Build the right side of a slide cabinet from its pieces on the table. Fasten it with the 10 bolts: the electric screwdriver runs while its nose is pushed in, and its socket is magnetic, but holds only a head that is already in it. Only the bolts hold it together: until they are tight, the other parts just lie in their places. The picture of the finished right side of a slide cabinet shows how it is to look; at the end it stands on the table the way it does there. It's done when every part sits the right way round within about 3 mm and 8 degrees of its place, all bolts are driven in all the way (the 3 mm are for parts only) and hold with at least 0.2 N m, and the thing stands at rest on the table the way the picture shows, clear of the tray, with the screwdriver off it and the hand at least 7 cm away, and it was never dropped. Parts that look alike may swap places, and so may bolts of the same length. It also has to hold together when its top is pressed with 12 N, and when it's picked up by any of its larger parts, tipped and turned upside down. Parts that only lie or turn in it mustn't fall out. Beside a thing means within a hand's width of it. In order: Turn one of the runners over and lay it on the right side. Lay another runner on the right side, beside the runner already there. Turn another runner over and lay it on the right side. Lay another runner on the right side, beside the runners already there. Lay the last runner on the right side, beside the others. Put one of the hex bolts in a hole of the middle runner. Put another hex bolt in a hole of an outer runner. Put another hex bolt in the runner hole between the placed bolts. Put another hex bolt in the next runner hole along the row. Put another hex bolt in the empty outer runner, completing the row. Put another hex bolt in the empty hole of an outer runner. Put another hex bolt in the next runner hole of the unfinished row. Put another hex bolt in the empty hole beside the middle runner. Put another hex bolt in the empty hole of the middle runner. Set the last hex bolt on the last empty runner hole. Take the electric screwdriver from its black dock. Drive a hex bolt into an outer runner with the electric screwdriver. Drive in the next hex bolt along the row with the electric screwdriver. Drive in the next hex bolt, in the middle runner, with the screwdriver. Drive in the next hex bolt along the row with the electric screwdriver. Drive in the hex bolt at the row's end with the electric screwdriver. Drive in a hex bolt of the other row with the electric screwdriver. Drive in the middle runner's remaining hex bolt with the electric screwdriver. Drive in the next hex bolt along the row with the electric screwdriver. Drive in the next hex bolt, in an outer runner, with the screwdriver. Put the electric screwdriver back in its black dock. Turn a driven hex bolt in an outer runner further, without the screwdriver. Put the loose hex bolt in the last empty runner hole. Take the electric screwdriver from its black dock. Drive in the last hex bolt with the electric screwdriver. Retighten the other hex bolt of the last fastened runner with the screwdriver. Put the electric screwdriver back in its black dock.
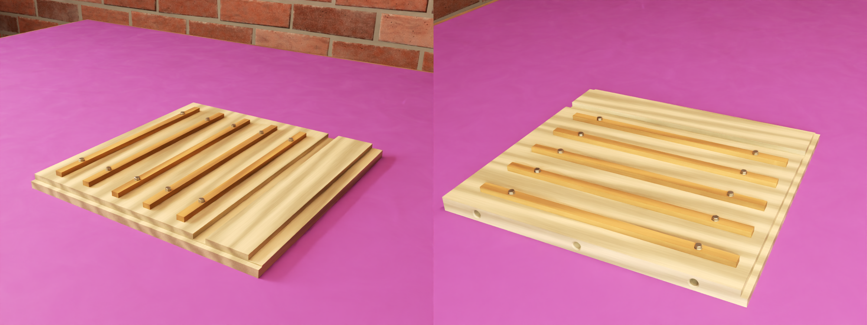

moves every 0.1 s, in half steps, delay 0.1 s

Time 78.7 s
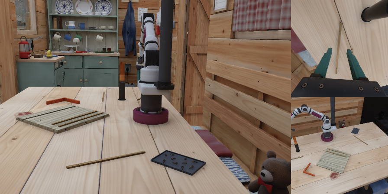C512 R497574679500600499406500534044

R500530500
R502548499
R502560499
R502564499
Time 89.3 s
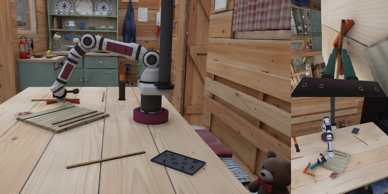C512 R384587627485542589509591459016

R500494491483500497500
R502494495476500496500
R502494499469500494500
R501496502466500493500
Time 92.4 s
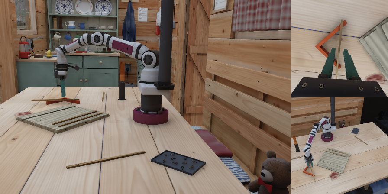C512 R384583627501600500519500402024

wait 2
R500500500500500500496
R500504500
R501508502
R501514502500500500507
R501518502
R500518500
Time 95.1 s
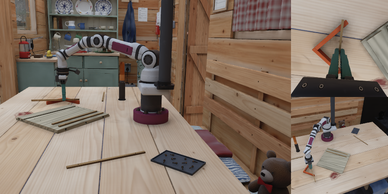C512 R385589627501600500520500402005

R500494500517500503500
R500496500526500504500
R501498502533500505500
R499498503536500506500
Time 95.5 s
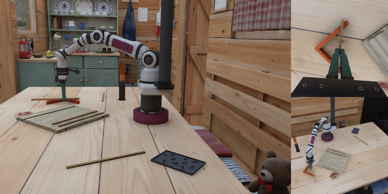C512 R385588627498599515519515403005

R499498503536500508500
R500498500538500507500
R500500500537500505500
R498500501537502505500
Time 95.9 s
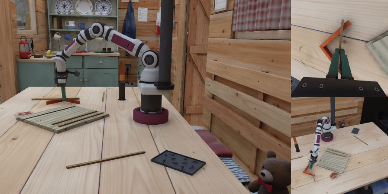C512 R385588628494592538518538409005

R498500501536500508500
R498500501534500507500
R498500501531500506500
R498502501526502504500
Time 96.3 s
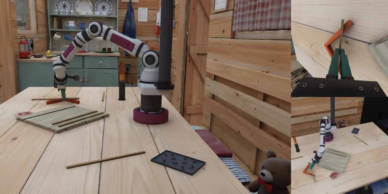C512 R384588628490580560516560422005

R500504500517500503500
hold
R500502500503500501500
hold
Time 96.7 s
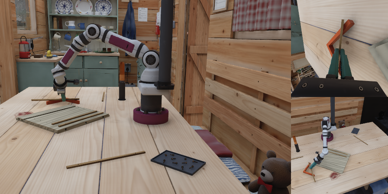C512 R384588628488571570514571431005

hold
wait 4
R500500500500500500514
hold
hold
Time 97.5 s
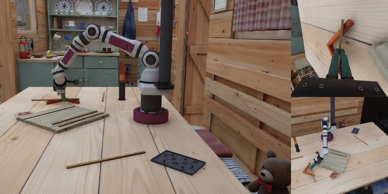C512 R384588628488571570514571431007

hold
hold
R499498498
R499496494
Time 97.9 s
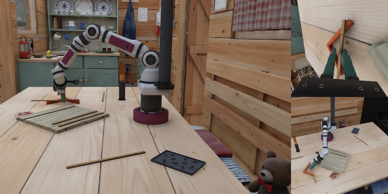C512 R384588628488571570514571431019

R500492491497500499500
R502490490491500500505
R501488493483500497500
R500490496476500496500
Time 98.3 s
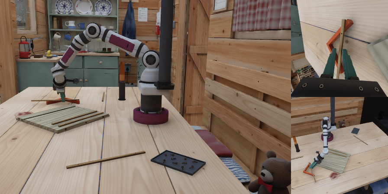C512 R384587627488572568514569429019

R499492498469500494500
R501494502466500493500
R501496502464500492500
R500496500462500493500
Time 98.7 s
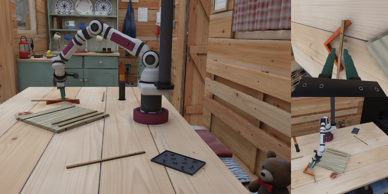C512 R384585626492585552517553417024

R498496501462500493500
R498496501463500495500
R501496502463500495500
R501496502464498494500
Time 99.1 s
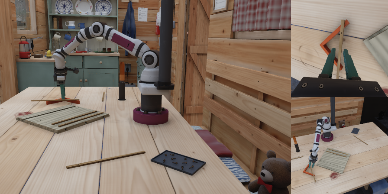C512 R384584626497597524518524405024

R498496501469498494500
R498496501474500496500
R500498500481500498500
hold
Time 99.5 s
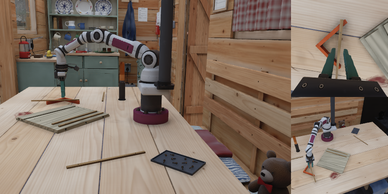C512 R384584626500600505519505402024

R500500500496500500500
hold
R500500500500500500500
hold
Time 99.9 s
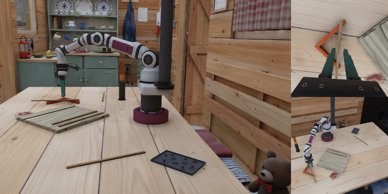C512 R384583626501600500519500402024

hold
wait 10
R500500500500500500496
R499504503
R499510503
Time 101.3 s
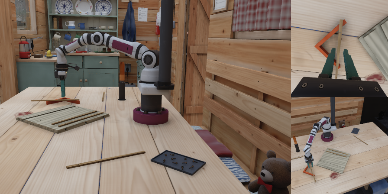C512 R384583626501600500519500402024

R501518502
R503520501
R503520501500498500500
R501518502
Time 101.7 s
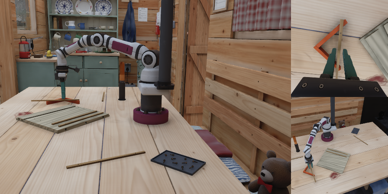C512 R384587627501600500519500402020

R501512502
R501506502
hold
hold
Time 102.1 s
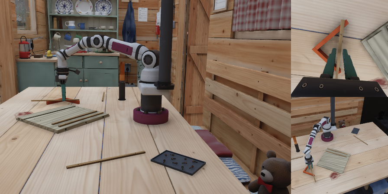C512 R385589627501600500520500402020

R500500500500500500480
hold
hold
hold
hold
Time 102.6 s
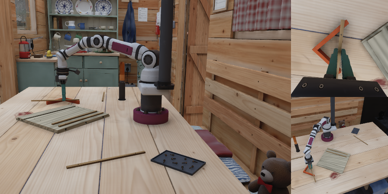C512 R385589627501600500520500402009

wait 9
R500494500
R500488500
R505478491500498500500
R511472480500494500500
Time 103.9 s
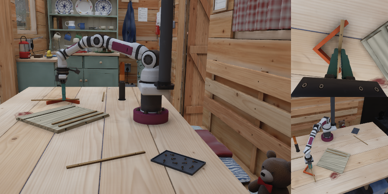C512 R385588627501600500520500402008

R519468460500486500500
R531468442499480498500
R540472429499474498500
R545478420499472498500
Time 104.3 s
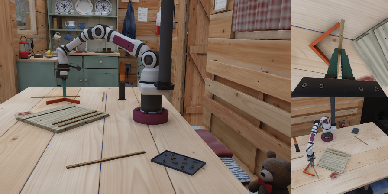C512 R388582619500600501529501404008

R546482418499470498500
R548484417498470496500
R549490414498468496500
R549496414499468498500
